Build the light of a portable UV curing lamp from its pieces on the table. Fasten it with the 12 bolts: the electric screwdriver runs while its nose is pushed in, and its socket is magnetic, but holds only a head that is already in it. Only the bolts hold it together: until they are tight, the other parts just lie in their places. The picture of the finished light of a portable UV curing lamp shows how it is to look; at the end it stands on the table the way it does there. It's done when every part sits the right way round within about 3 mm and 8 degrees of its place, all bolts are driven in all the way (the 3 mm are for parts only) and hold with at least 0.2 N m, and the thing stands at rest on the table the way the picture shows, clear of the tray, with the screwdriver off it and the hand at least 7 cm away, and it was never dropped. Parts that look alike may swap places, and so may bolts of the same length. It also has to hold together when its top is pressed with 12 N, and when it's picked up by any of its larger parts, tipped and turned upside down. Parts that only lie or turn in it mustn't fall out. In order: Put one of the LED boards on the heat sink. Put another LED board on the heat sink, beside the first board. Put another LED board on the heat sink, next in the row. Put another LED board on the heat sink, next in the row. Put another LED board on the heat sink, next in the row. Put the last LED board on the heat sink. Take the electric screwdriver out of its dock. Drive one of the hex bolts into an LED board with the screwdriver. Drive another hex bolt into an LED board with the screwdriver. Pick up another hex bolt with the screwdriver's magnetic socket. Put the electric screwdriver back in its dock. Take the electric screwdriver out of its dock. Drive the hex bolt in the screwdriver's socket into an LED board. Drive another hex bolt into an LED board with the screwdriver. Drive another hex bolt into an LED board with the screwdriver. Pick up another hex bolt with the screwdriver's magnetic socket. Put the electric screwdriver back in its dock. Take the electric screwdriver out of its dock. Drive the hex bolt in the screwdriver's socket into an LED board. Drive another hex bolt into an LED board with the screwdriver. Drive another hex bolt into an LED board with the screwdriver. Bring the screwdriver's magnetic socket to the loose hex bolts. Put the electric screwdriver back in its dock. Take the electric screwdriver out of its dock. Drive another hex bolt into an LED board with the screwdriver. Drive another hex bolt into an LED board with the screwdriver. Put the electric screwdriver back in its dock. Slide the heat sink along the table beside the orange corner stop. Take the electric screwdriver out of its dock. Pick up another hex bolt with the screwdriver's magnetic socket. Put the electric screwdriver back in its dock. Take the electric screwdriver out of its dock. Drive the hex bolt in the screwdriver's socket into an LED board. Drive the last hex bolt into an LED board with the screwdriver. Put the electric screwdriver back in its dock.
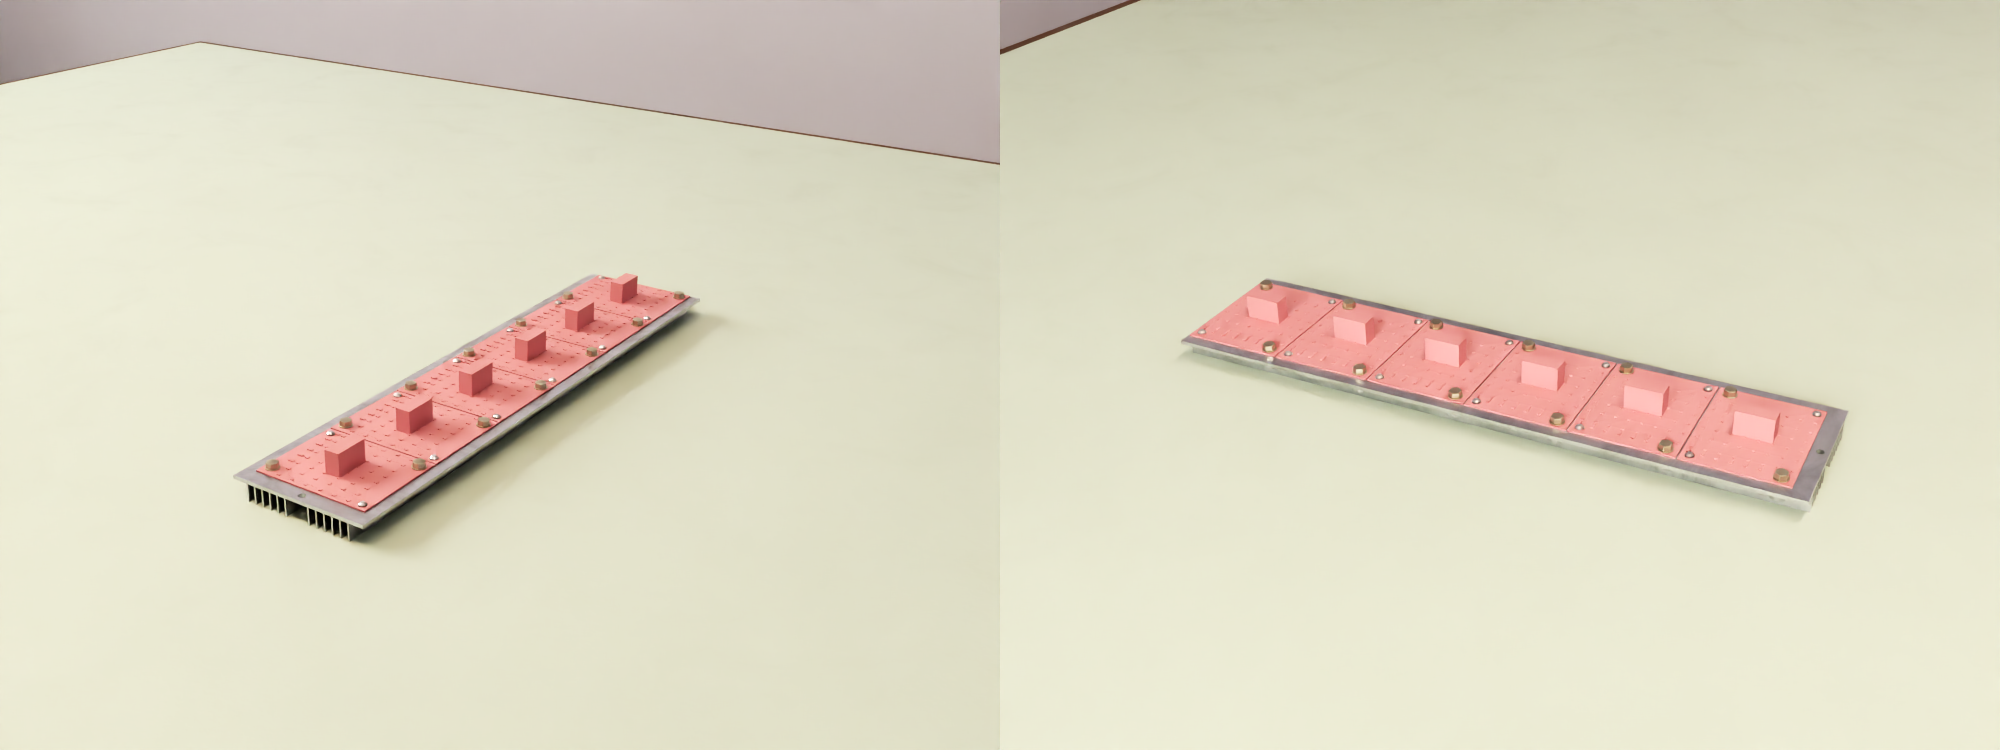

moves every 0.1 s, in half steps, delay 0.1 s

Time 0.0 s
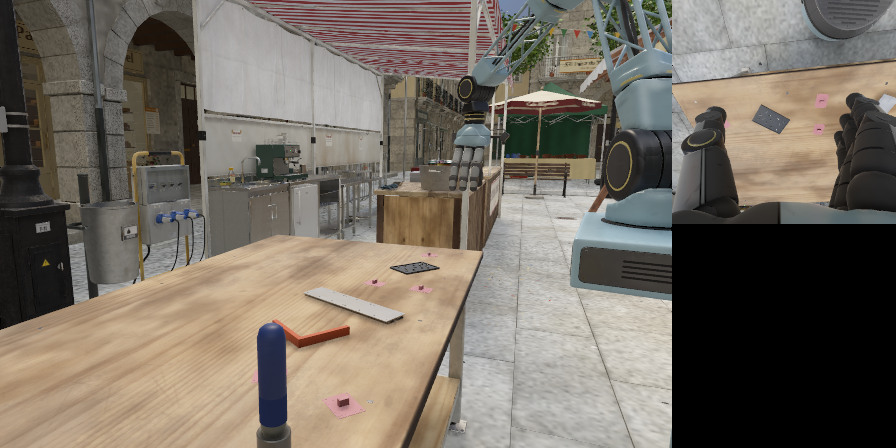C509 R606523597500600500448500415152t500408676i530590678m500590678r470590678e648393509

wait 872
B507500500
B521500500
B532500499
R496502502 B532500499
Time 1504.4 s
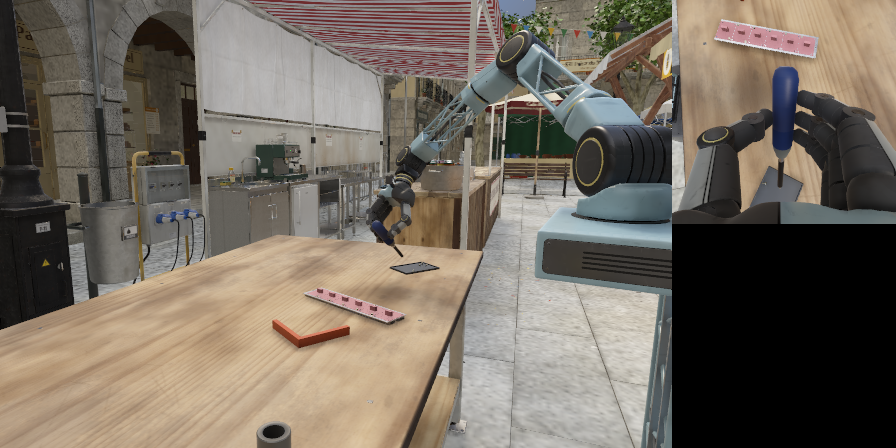C509 R538562598462576448420501560025t500474675i530523678m500523677r470523677e630439568

R469476439470492521500
R470476440471490519500
R474476437471490519500
R476478434469492518500
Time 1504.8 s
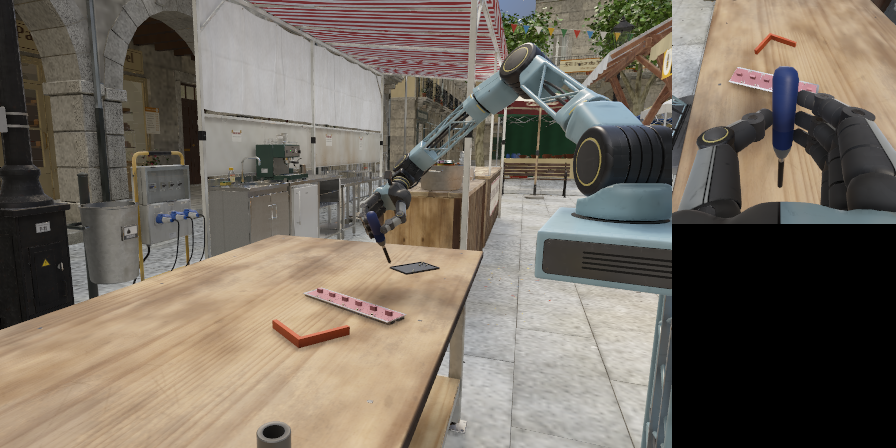C509 R532556584456557431416501554025t500474675i530523678m500523677r470523677e634447573

R477482432470492516500
R477486432472490517500
R477490432472492517500
R479492434470492516500
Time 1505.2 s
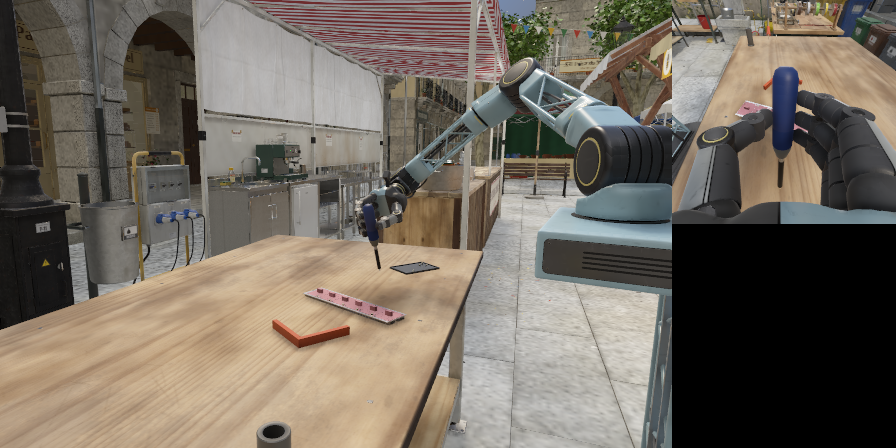C509 R526551569455536418412501548025t500475675i530523678m500523677r470523677e635456577

R480494432471492515500
R478500435472492513500
R478508442476492511500
R478516450479494510500
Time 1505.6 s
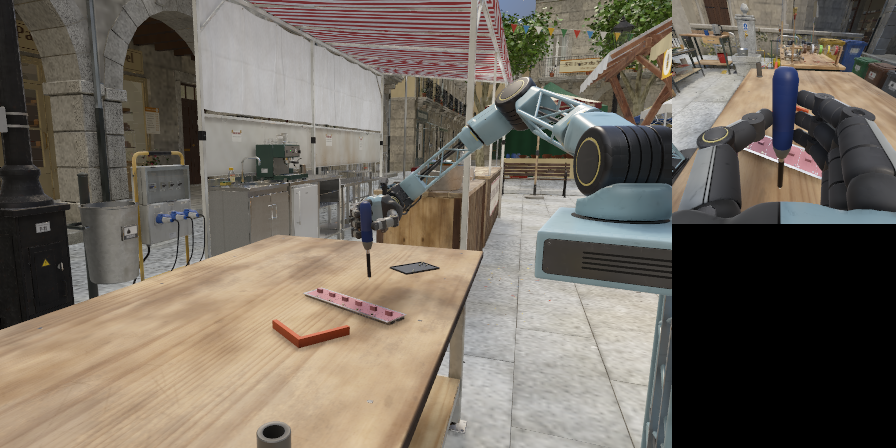C509 R522550555457513410410501543025t500475675i530523678m500523677r470523677e634468582

R484524456484496506500
R490528465491498503500
R493526474496500502500
R498520482497500501500
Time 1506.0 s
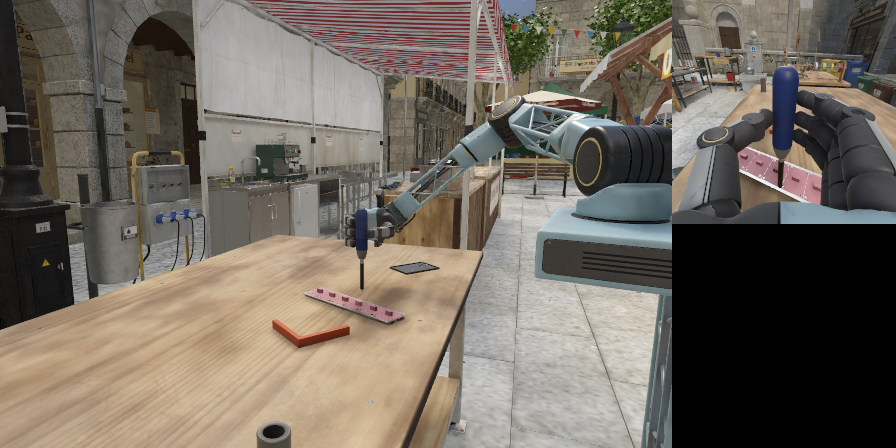C509 R518554545460500408408501540025t500475675i530523678m500523677r470523677e631480584

R499510490
hold
hold
hold
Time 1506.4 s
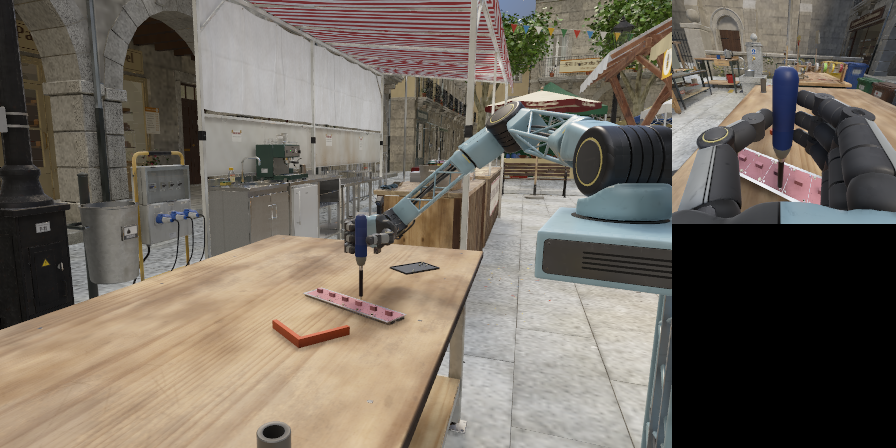C509 R518557542460499408408501540025t500475675i530523678m500523677r470523677e630483585

hold
hold
hold
hold
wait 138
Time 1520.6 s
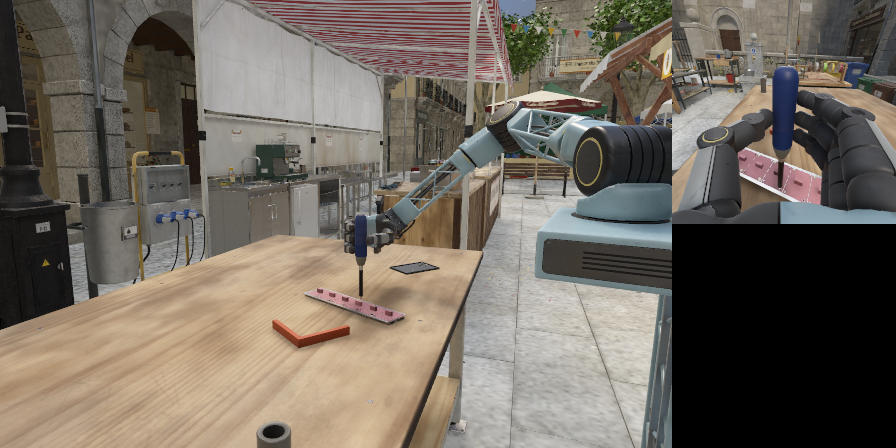C509 R518557542460499408408501540025t500475675i530523678m500523677r470523677e630483585

hold
hold
hold
hold
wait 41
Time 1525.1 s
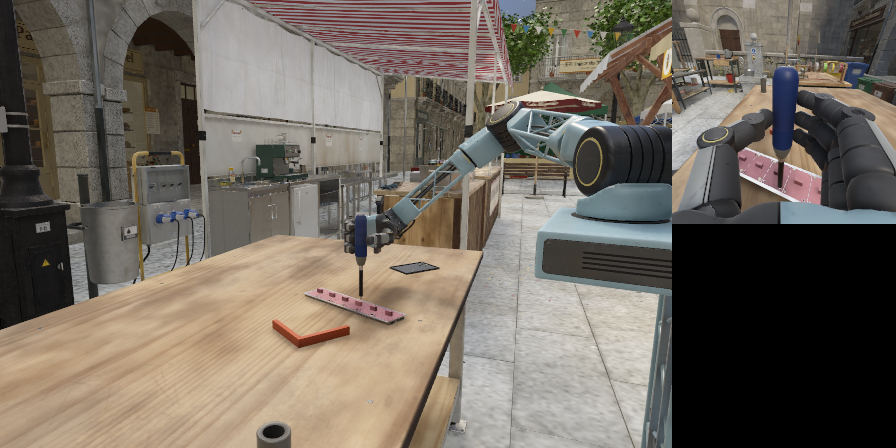C509 R518557542460499408408501540025t500475675i530523678m500523677r470523677e630483585

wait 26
R499502497
hold
R498504499
R500504500
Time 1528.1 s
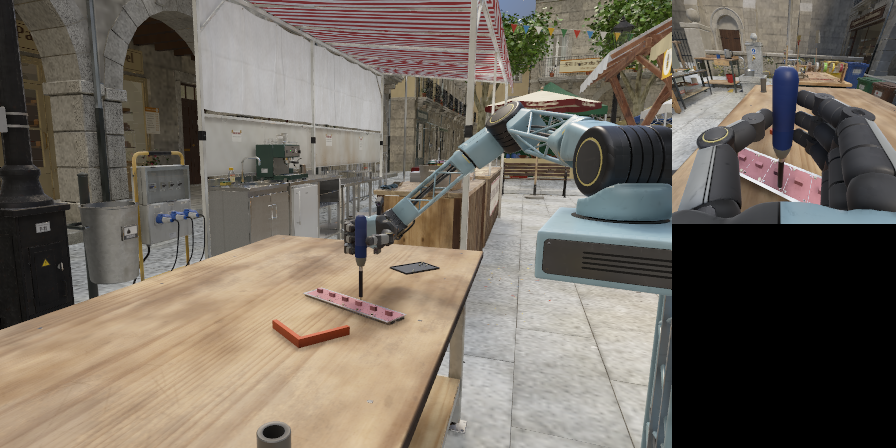C509 R518558542460499408408501540025t500475675i530523678m500523677r470523677e630483585

R500506500
R500506500
R500504500
R499502502
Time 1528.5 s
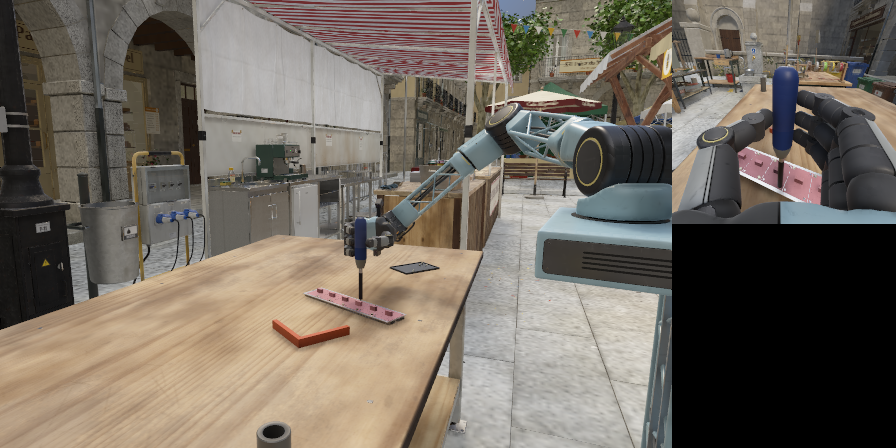C509 R518559542460499408408501540025t500475675i530523678m500523677r470523677e630484585

R500502500
R500504500
R500498500
hold
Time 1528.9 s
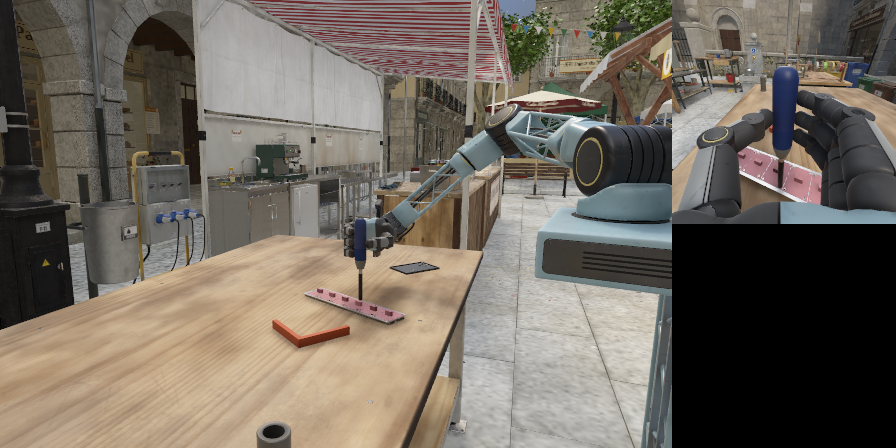C509 R517560543460499408408501540025t500475675i530523678m500523677r470523677e630485585

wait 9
R501500498
R501502498
R501504498
R500506500
hold
hold
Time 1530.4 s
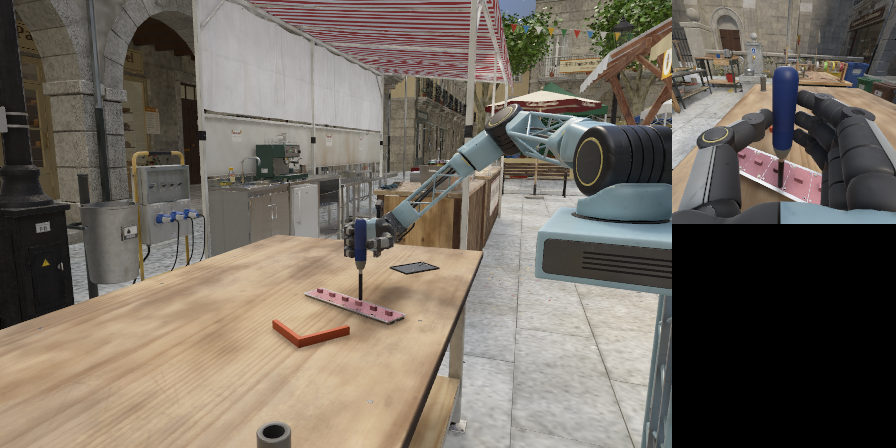C509 R518560542460499408408501540025t500475675i530523678m500523677r470523677e630485585

hold
hold
R500504500
hold
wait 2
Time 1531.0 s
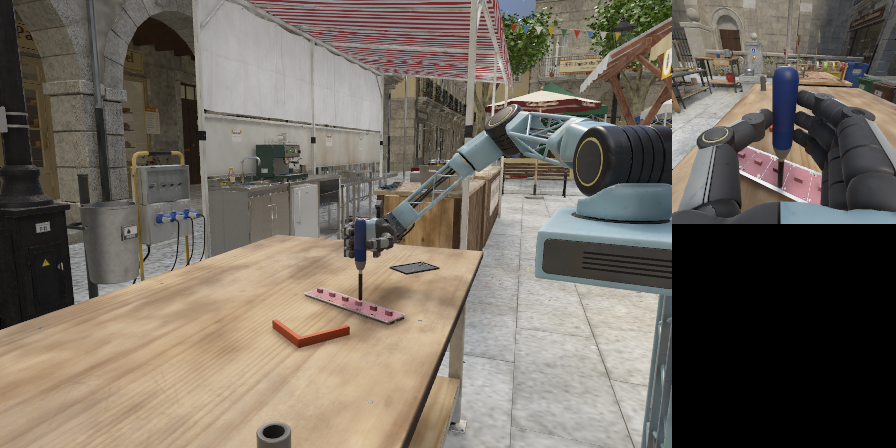C509 R518560542461499408408501539025t500475675i530523678m500523677r470523677e629485585

R500504500
hold
hold
hold
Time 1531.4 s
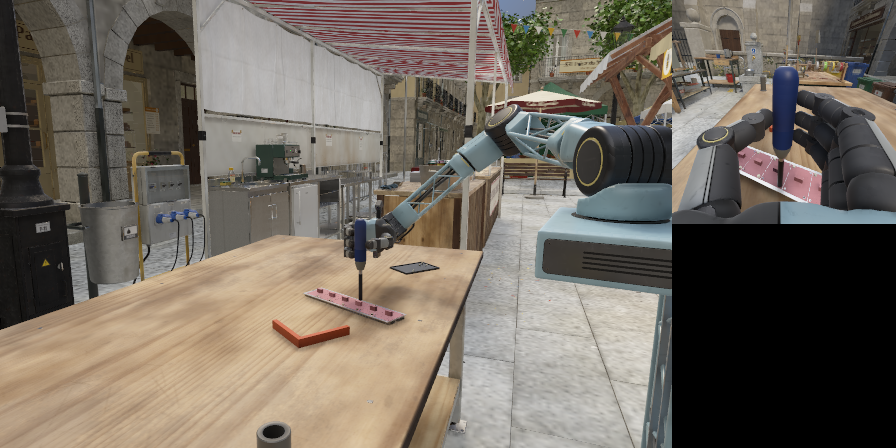C509 R517560542461499408408501539025t500475675i530523678m500523677r470523677e629485585

R500506500
hold
hold
hold
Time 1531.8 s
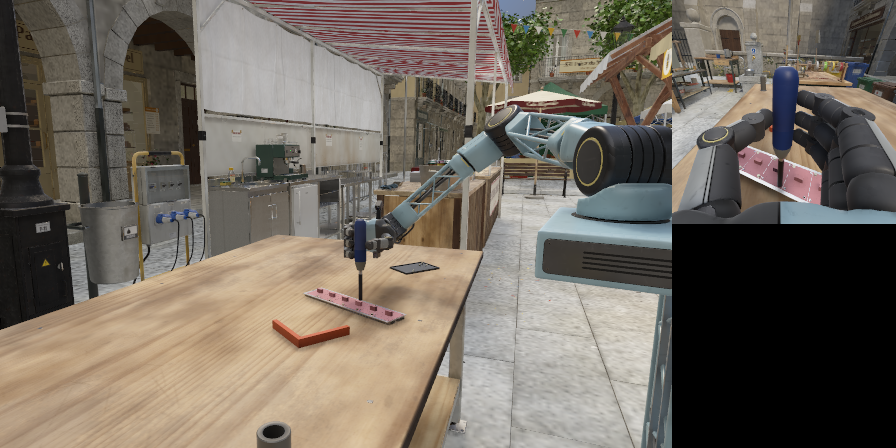C509 R517561542461499408408501539025t500475675i530523678m500523677r470523677e629485585

hold
hold
hold
hold
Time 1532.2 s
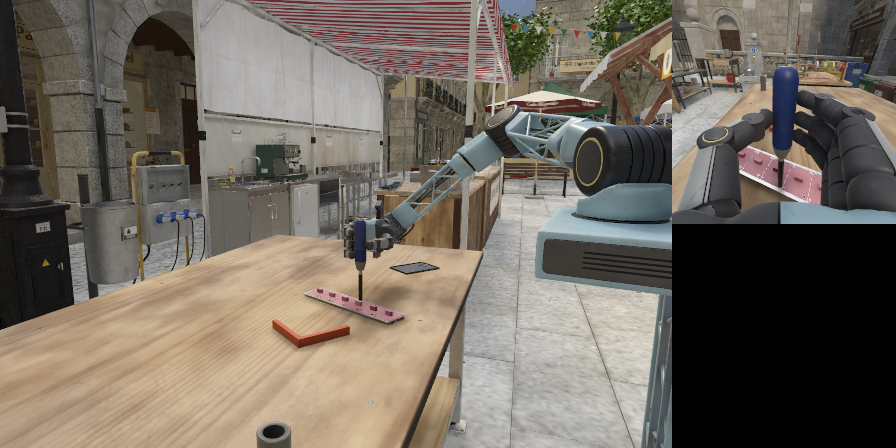C509 R517561542461499408408501539025t500475675i530523678m500523677r470523677e629485585

hold
R502506501
hold
R500504500
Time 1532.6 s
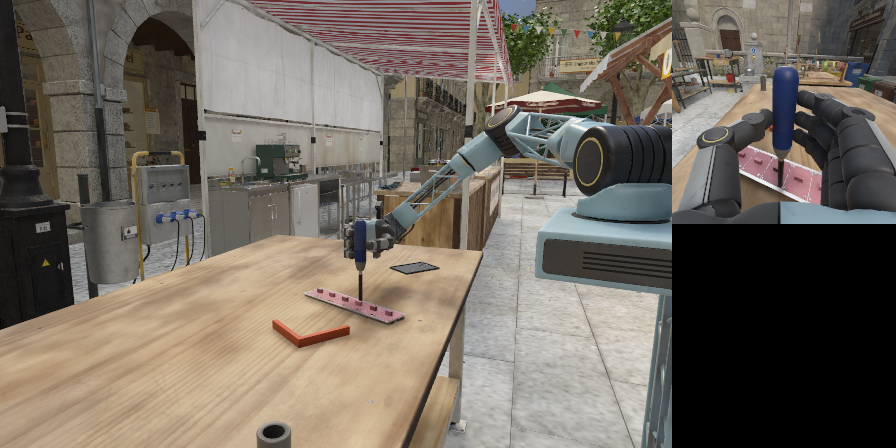C509 R518561542461499408408501539025t500475675i530523678m500523677r470523677e629486585

hold
R501504498
Rt500525490
hold
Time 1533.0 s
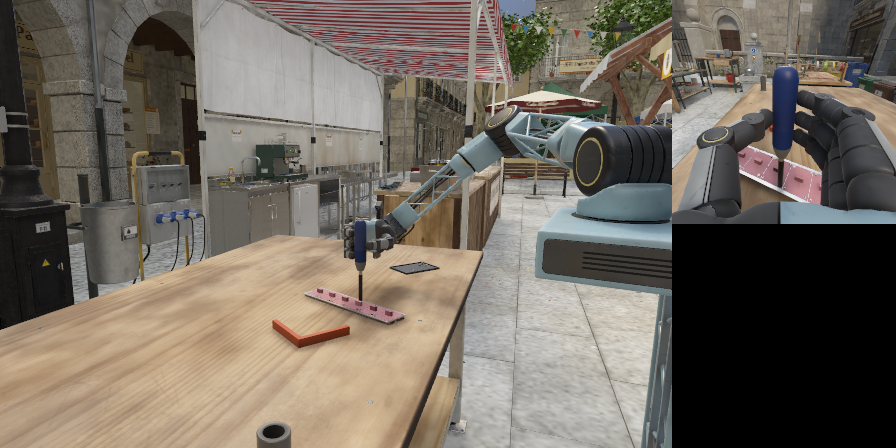C509 R518561542461499408408501539025t500475675i530523678m500523677r470523677e629486585

R500506500
hold
hold
hold
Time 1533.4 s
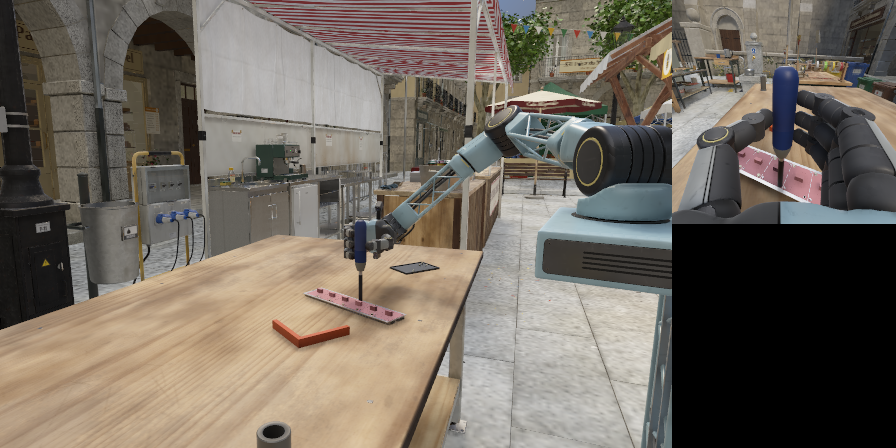C509 R518561542461499408408501539025t500475675i530523678m500523677r470523677e629486585

hold
hold
hold
hold
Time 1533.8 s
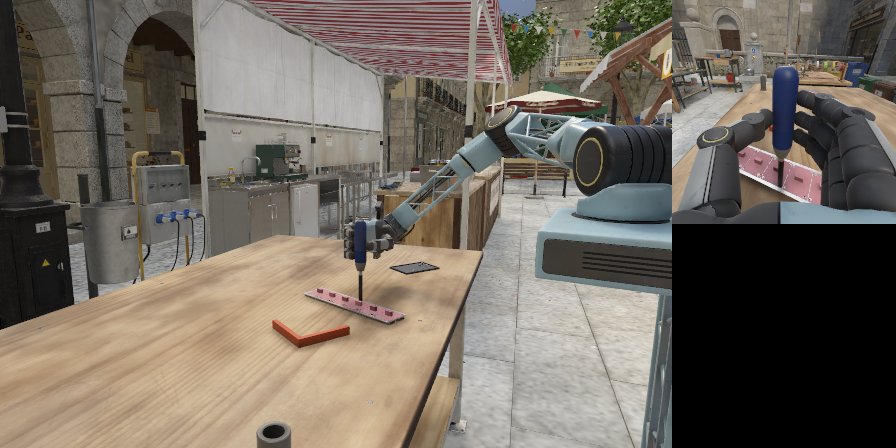C509 R518561542461499408408501539025t500475675i530523678m500523677r470523677e629486585

R500506500
hold
Rt500524490
Rt500523491r500485495
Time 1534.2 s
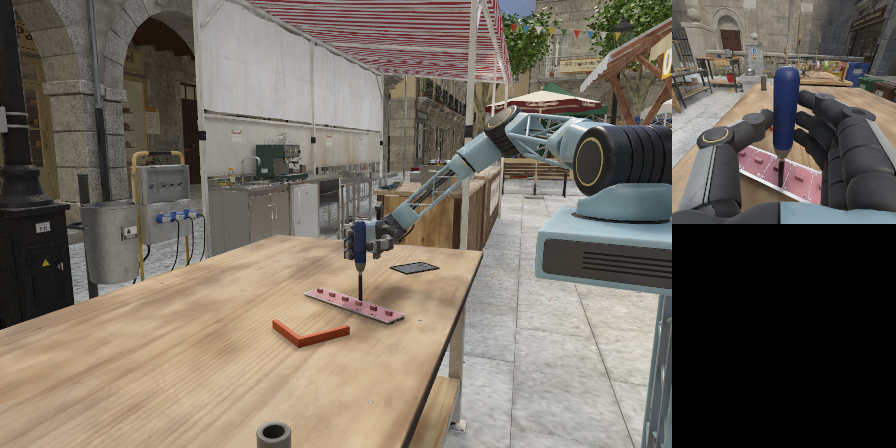C509 R518561542461499408408501539025t500476674i530525678m500525678r470524678e629486585

Rt500522491i500484494m500485494
Rm500486495
Ri500485495r500486495
hold
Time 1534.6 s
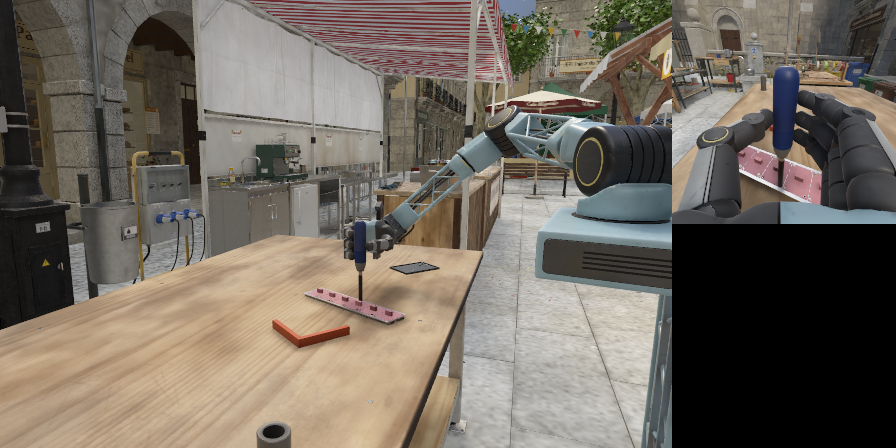C509 R518561542461499408408501539025t500475675i530524678m500524678r470524678e629486585

R500506500
hold
hold
hold
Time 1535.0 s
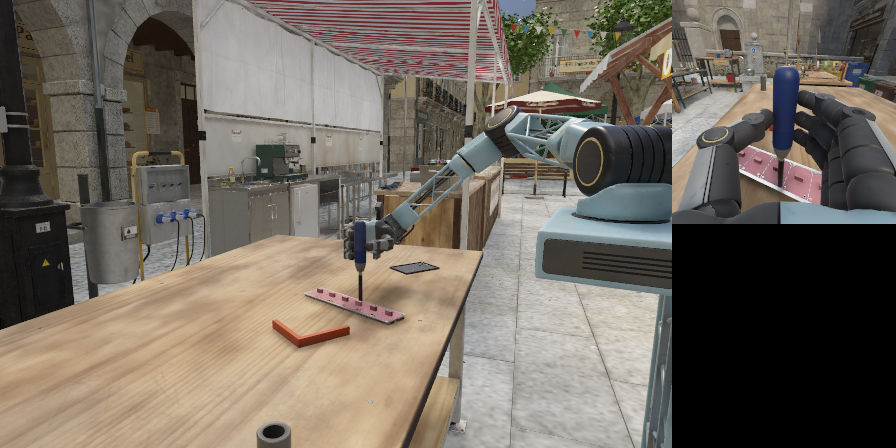C509 R517562542461499408408501539025t500475675i530524678m500524678r470523678e629486585

hold
hold
hold
hold
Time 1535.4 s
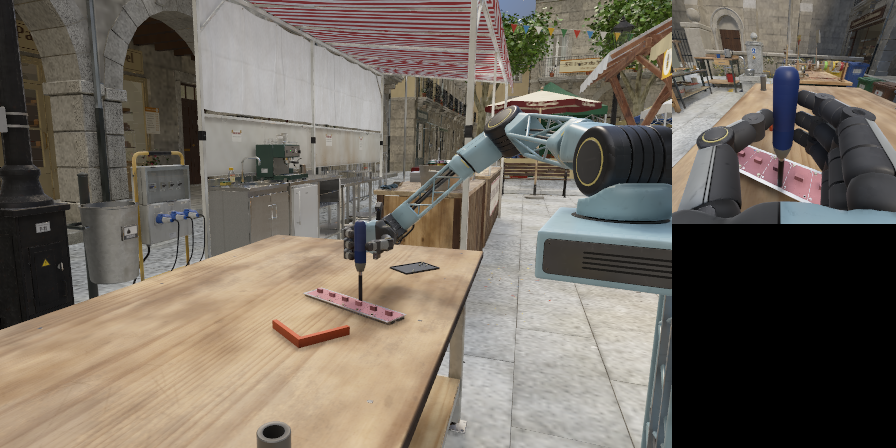C509 R517562542461499408408501539025t500475675i530524678m500524678r470523678e629486585

hold
hold
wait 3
Re491494499
hold
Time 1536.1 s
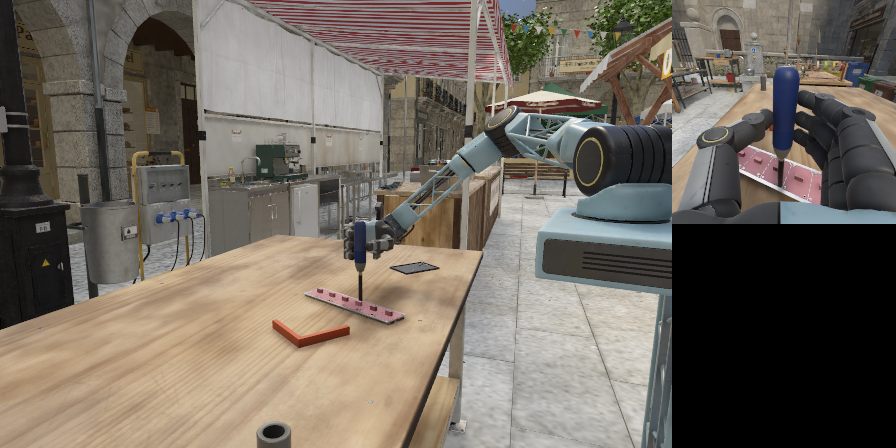C509 R517562542461499408408501539025t500475675i530524678m500524678r470523678e629486585

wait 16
Rt500523491
hold
hold
hold
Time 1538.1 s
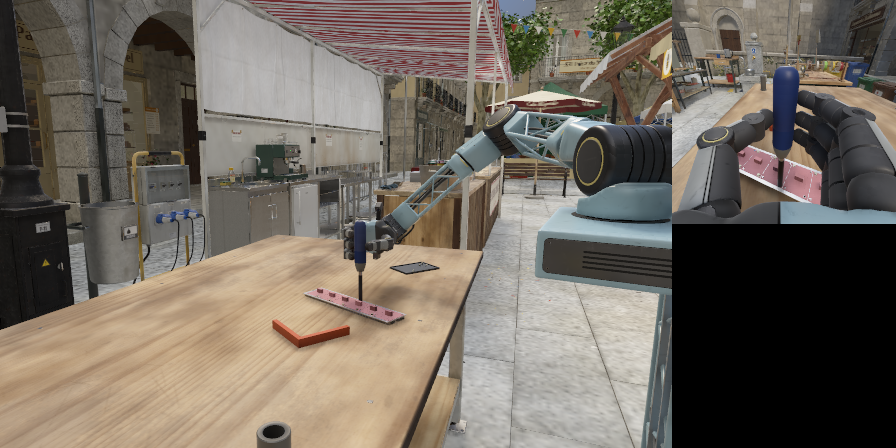C509 R517562542461499408408501539025t500475675i530524678m500524678r470523678e628485585

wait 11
R502504501
R502500501
R499498497503500499500m500486495
R496496488509500497500
R490496475519500493500
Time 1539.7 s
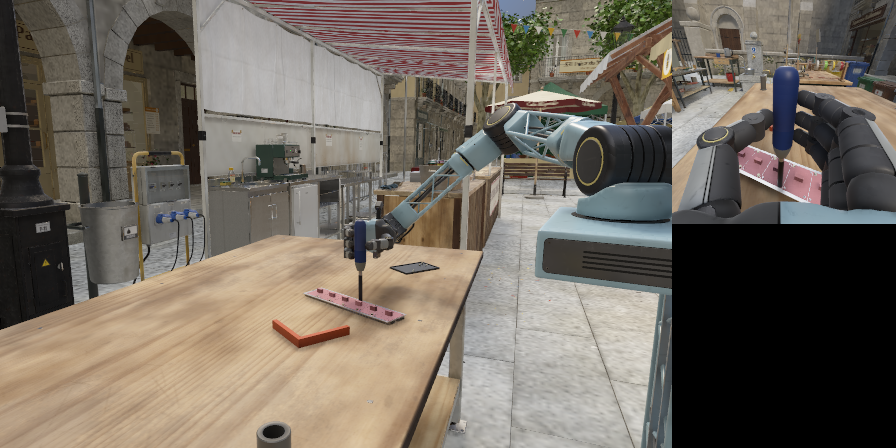C509 R517561542461500408408501539025t500475675i530524678m500523678r470523678e628484585

R484498463528500487500
R481500456533500486500
R481502452536500485500r500486495
R484504458530500486500
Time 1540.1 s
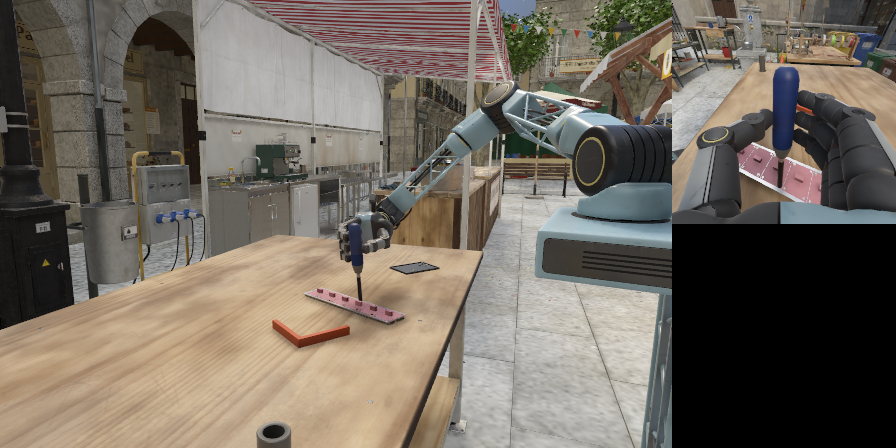C509 R514561534462522410408501539025t500475675i530523678m500523678r470523678e624469581

R486504470524500489500
R492500483516500494500
R498494492
R493486496503500499500
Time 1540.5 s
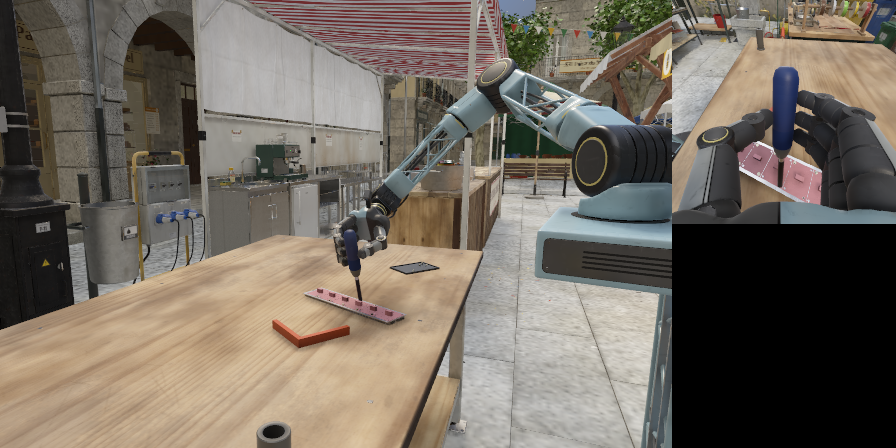C509 R512562528464538415408501539025t500475675i530523678m500523677r470523678e619455576

R483474496
R481468492501500498500
R487476494
R492486497
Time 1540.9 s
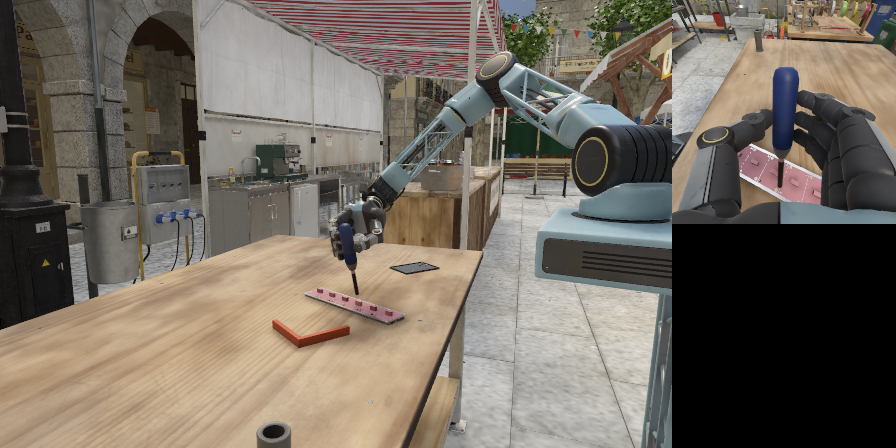C509 R509557527464540415408501539025t500475675i530523678m500523677r470523678e617451574

hold
hold
hold
hold
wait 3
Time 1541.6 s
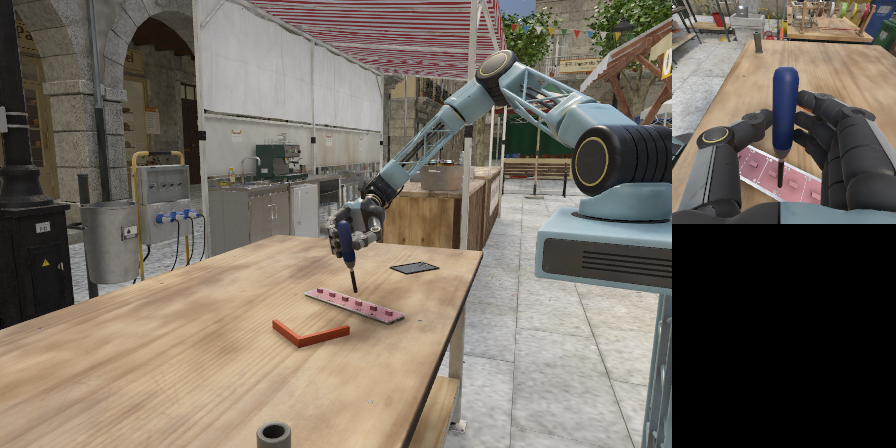C509 R508556527464539415408501540025t500475675i530523678m500523677r470523678e617450573

hold
hold
hold
hold
hold
hold
hold
hold
hold
hold
hold
hold
hold
hold
hold
hold
hold
hold
hold
hold
hold
hold
hold
hold
hold
hold
hold
hold
hold
hold
hold
hold
hold
hold
hold
hold
hold
hold
hold
hold
hold
hold
hold
hold
hold
hold
hold
hold
hold
hold
hold
hold
hold
hold
Rt500523491
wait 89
R501496503
R503494509503500499500
R508492524506504499500
R511492538508508496500
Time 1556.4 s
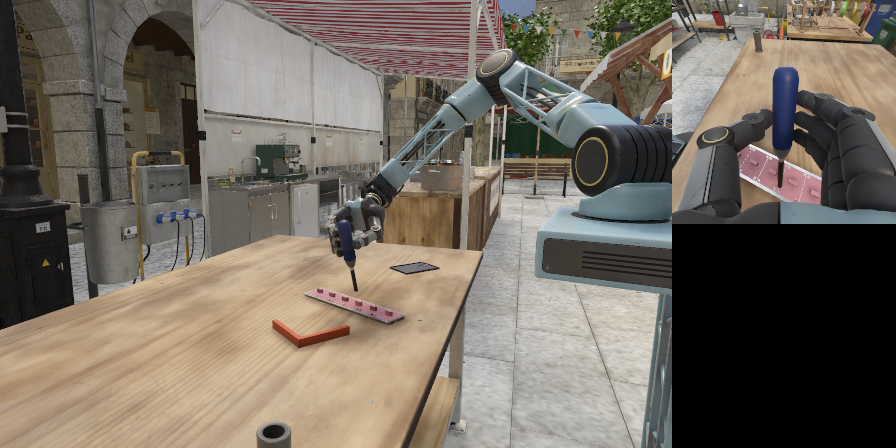C509 R508556528464541416408501540025t500475675i530523678m500523677r470523678e617450573

R511492553514512493500
R509496559520516492500
R506500559523520487500
R505508558524524485500
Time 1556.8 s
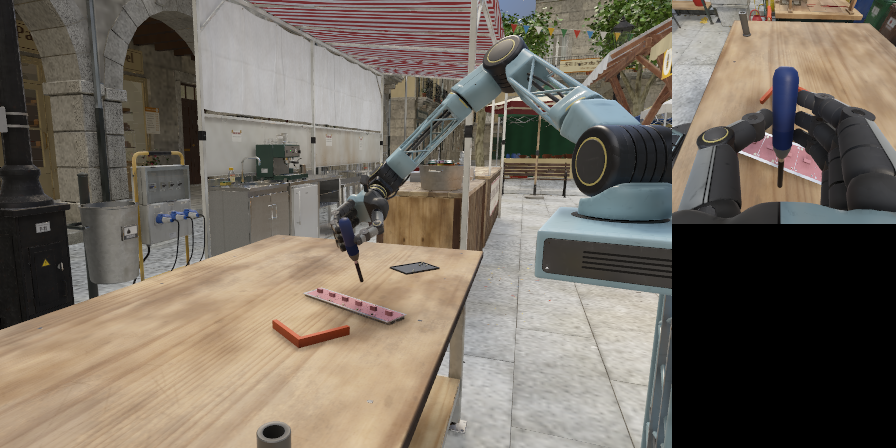C509 R510555540458552425413501549025t500475675i530523678m500523677r470523678e620442569

R500514558527524484500
R499522559527524482500
R498524565526526479500
R499526574524528478500
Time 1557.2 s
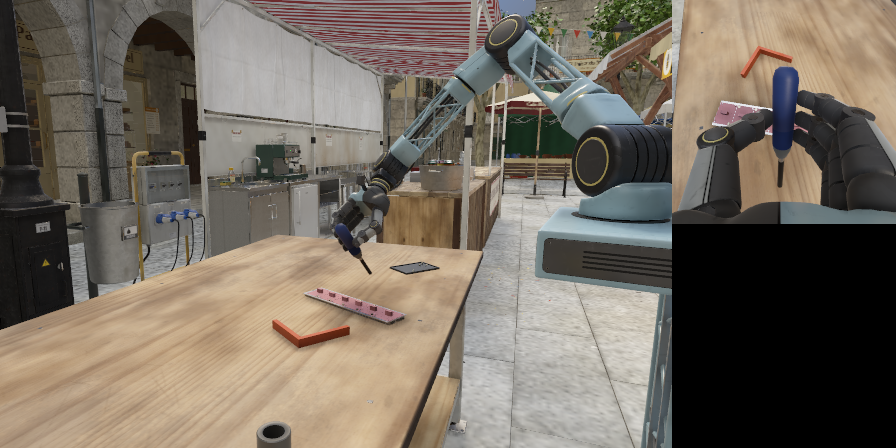C509 R510560553454569444423501564025t500475675i530523678m500523677r470523678e618431562

R504522582521532478500
R503518586518538483500
R501512589513546487500
R505506594508552488500
